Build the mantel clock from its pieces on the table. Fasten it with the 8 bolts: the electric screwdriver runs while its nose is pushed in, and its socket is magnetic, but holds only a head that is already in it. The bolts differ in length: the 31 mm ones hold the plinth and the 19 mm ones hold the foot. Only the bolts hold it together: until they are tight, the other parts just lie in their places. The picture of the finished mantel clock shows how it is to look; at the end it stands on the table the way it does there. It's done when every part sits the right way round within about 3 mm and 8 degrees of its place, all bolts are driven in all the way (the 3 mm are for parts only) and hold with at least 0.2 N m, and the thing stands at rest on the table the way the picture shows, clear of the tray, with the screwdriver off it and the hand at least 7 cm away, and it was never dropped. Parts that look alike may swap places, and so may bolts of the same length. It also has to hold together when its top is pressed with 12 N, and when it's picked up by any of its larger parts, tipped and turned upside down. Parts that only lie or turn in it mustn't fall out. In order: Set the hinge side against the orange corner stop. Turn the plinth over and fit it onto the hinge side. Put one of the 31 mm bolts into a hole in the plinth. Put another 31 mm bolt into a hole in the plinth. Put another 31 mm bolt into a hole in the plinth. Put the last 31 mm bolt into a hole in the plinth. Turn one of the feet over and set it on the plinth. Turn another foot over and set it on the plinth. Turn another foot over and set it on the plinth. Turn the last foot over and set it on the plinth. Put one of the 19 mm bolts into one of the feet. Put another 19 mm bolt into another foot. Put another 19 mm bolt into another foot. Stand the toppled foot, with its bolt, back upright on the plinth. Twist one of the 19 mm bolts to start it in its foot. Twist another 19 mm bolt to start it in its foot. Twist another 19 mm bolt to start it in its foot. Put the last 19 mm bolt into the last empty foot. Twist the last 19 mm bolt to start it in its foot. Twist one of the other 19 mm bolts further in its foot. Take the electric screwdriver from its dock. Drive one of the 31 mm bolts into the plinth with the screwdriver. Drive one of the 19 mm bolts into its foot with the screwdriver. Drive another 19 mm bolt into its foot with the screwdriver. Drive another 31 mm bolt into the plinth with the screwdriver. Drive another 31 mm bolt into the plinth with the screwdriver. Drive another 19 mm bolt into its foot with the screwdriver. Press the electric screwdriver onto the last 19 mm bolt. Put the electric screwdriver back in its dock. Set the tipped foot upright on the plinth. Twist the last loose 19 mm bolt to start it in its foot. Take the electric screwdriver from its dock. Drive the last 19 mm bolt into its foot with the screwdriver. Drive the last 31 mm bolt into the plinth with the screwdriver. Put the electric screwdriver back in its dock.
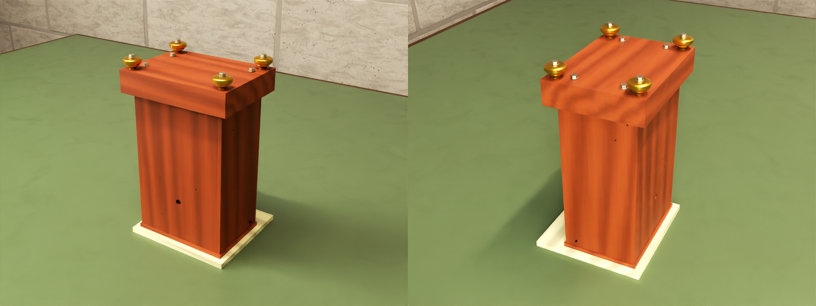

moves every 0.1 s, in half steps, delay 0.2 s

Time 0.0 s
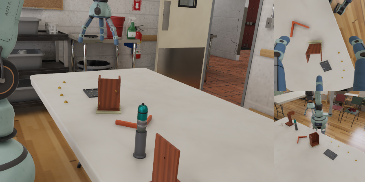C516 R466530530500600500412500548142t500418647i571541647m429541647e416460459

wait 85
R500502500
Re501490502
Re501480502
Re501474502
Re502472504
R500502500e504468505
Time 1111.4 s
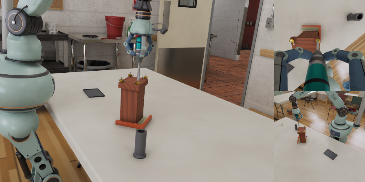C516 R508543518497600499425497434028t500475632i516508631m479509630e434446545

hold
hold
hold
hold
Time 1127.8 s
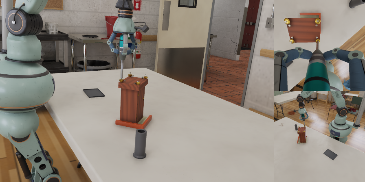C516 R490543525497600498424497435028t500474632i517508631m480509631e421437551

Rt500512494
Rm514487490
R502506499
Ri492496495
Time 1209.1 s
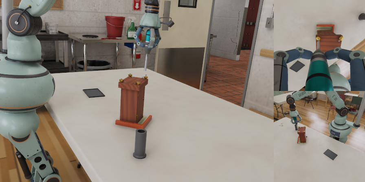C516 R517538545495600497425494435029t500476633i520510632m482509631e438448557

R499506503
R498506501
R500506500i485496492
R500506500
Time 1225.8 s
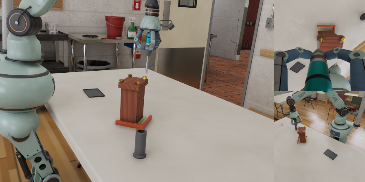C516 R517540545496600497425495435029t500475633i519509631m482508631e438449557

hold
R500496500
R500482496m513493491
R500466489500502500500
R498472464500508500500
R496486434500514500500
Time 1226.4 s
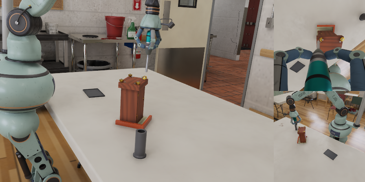C516 R517537544496600497424495435029t500475633i519509631m482508631e438448556

R495498413500518500500
R493504403500520500500i486492491
R491514404502520499500
R491524408503518501500
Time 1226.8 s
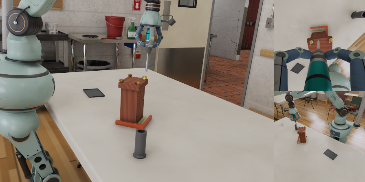C516 R516536527495600498416495445029t500475633i519509631m482509631e438449549

R493532407501518502500
R497534408501518502500
R496536410501516502500
R495538408500516500500
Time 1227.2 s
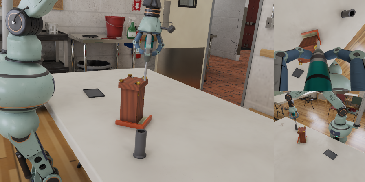C516 R515542506494600501410495458029t500475633i519509631m482509631e441455538

R495536408499516498500
R495534408499516498500
R496534410499514498500t500510494
R495534413498514496500
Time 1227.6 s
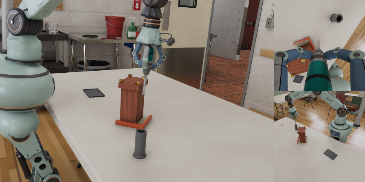C516 R514551486494600502405495469029t500475633i519509631m482509631e445464526

R493534418498514496500
R492532425498512496500
R495528437498508494500
R497524447498506494500
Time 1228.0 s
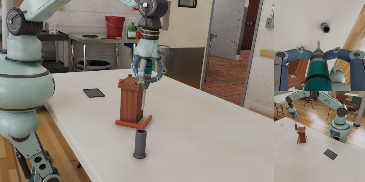C516 R512559468496600502402497479028t500475633i519509631m482509631e446474515

R497522467498506496500i486491491
R498522486
R500514496
hold
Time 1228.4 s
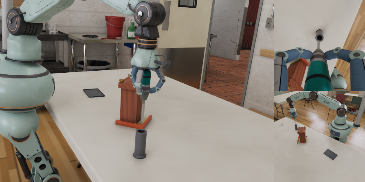C516 R512564460499600502401499483028t500475633i520509631m482509631e446480511

hold
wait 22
Ri487491491
hold
hold
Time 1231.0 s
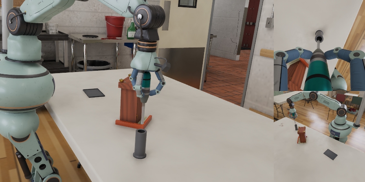C516 R512565460499600502401499483028t500475633i520509631m482509631e446480511

Ri486492491
hold
hold
Rm512492492
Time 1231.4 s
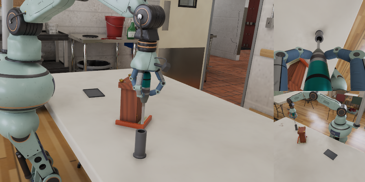C516 R512565460499600502401499483028t500475633i520509631m482509631e446480511

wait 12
Ri487492492
hold
hold
hold
hold
hold
R498512501
R497530499498500501500
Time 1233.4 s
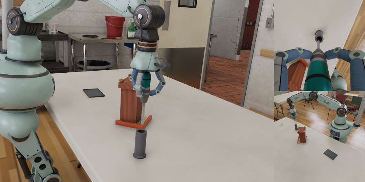C516 R512565460499600502401499483028t500475633i520509631m482508631e446480511

R499546498
R500556500499500503500
R501560502
R499560503
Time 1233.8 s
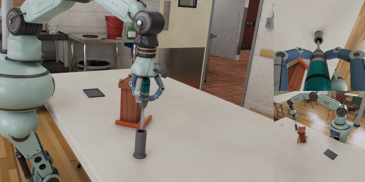C516 R511573459498600501401498483028t500475633i520509631m482508631e448484510

R501554502
R501548502
R500538500
R499528498
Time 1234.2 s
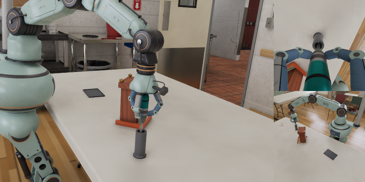C516 R512586460497600501401498483028t500475633i520509631m482508631e450491508

R500518500
hold
hold
hold
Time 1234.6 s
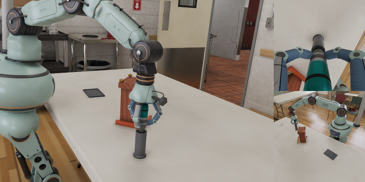C516 R512592459498600501401498483028t500475633i520509631m482508631e450493508

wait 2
Rm511493493
R498500501
R498502501
R500504500
R500504500
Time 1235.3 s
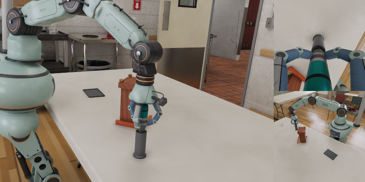C516 R511592460498600501401498483029t500475633i520509631m482508631e450493508

R500502500
R500502500
R500502500
R500504500
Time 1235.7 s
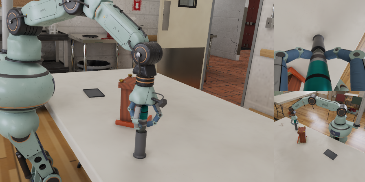C516 R511593460498600501401498483029t500475633i520509631m482508631e450494508

R500504500
R500502500
R500502500
R500504500
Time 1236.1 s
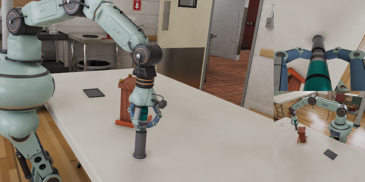C516 R511594460498600500401498483028t500475632i520509631m482508631e451495508

Ri487491492
R500502500t500510494
Rm512492492
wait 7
R500504500t500508495i490493494m509494494
Rt500503498i496498498m503498498
Rt500499500i501500500m499500500
Rt500498500i502501500m498501500
Rt500499500i501500500m499500500
Rt500498500i502501500m498501500
Rt500493501i508506503m491506503
Rt500491503i510508504m489509504
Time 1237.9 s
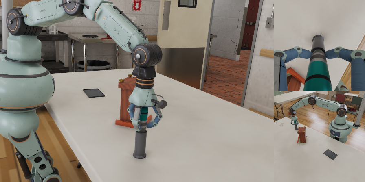C516 R511594460498600500401498483033t500472632i522510631m480509631e451495508

Rt500495502i507506503m492507503
Ri502503501
Rt500500503i504503506m495503507
Rt500495508i506504508m494504509
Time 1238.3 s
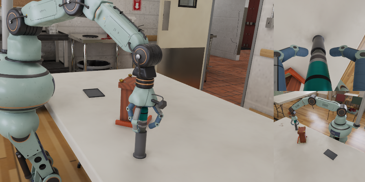C516 R511594460498600500401498483053t500465634i530517635m471517634e451495508

Ri505503507
hold
hold
hold
hold
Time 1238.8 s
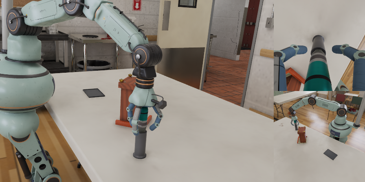C516 R511594460498600500401498483065t500460642i536520643m464521643e451495508

hold
R500500500t500499500
R500486500
R502468499
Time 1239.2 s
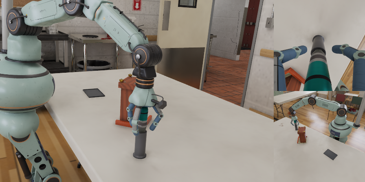C516 R511594460498600500401498483065t500460643i536520643m464521643e451495508

R502448499
R500436500
R497432499
R497430499
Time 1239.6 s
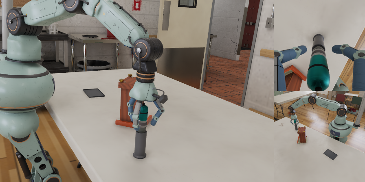C516 R512586459498600500401498483066t500459643i536520643m464521643e449489509

R499436498
R500448500
R500458500
R500468500
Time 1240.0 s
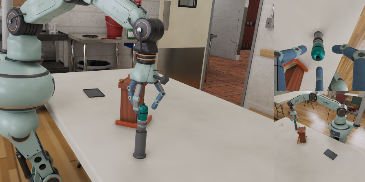C516 R511572459498600500401498483066t500459643i536520643m464521643e447482510

R498482501500500500500
hold
R500500500
hold
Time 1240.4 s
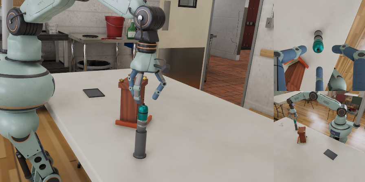C516 R511566459498600500401498483066t500459643i536520643m464521643e446480511

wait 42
R501500502500498500500
R501498508500492500500
R502496514500486500500t500504496i496498496m503498495
R502496519501480502500t500506498i494497499m506496499
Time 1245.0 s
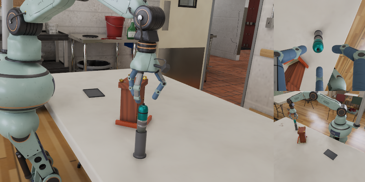C516 R511566460498600500402498481066t500459643i536520643m464521643e446479511

R500496526503474501500t500512496i486492496m514492496
R501496532503468501500t500518493i478488491m522487492
R502492534501466502500t500516492i480488490m520488490
R502492534501466502500t500515491i481489488m519489488
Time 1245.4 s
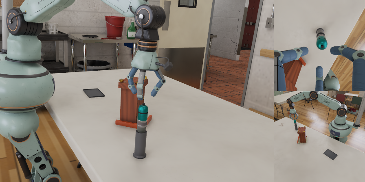C516 R512565465497600501406498465046t500468639i527515640m473515640e446476514

R503494533503464501500t500492501i508504498m492504498
R503492533502464499500t500492501m488507501
R502494534502464499500t500492501i511507503m489507503
R502494534503466501500t500502499
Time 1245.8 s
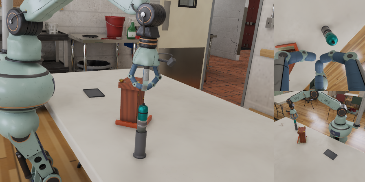C516 R512563472496600501420498440018t500478633i513507630m487507631e446472519

R502496536503464501500t500505499i498499501m502499500
R502494534503464501500
R500494535503464501500
R500498535502466499500
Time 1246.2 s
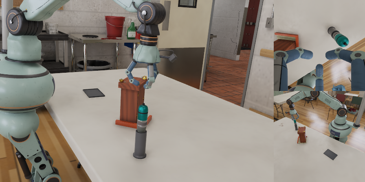C516 R513562480496600501439499421029t500477633i520511633m480511633e446468523

R502498534502466499500
R503498533501464502500
R504500535501464502500
R503502533502466499500
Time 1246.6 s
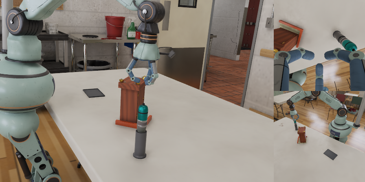C516 R513561488496600501462500407026t500479632i518511633m482511632e446465527

R502502534502464499500
R502502534503464501500
R502500534503464501500
R502500534502464499500
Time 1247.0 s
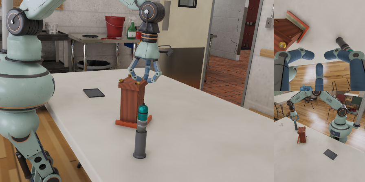C516 R513562495495600501489500401026t500479632i518510633m482511632e446463531

R502500534502466499500
R502502534502466499500
R503502533502464499500
R503498533502464499500
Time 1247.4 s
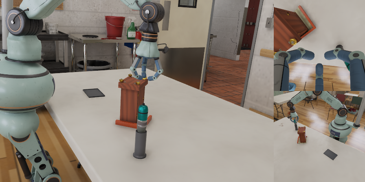C516 R514562503495600501516502401026t500479632i518510633m482511632e446461535

R502498534502466499500
R502500534502466499500
R502502534502464499500
R502502534502464499500
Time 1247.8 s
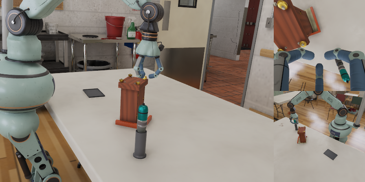C516 R514562510496600501542503409026t500479632i518510633m482511632e445459539

R503500532502466499500
R502500534500466500500
R500500535500464500500
R500500535502464499500
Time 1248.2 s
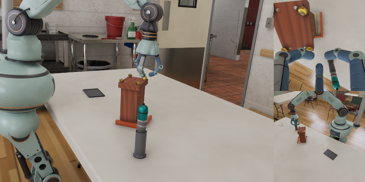C516 R515562518496600501565503424026t500479632i518510633m482511632e445457543

R502500534502466499500
R501498532501466497500
R501498532501464497500
R501498532502464499500
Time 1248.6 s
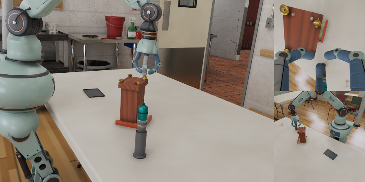C516 R515562525497600500583503445026t500479632i518510633m482511632e444456546

R501500532500466500500
R502500534499464498500
R503500533501466497500
R503500532502466499500
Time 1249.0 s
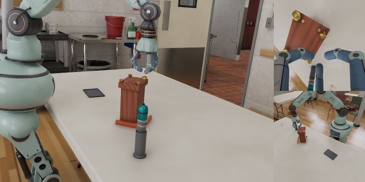C516 R515562533498600500595502470026t500479632i518510633m482511632e444454550

R501500528500468500500
R502502525499472498500
R501508522501478497500
R500516515502486499500
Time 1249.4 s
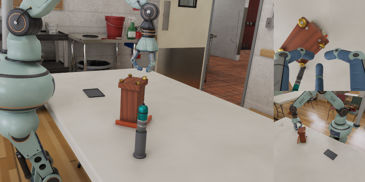C516 R516562539499600500600501495026t500479632i518510633m482511632e443454553

R501518508500492500500
R501510502
hold
hold
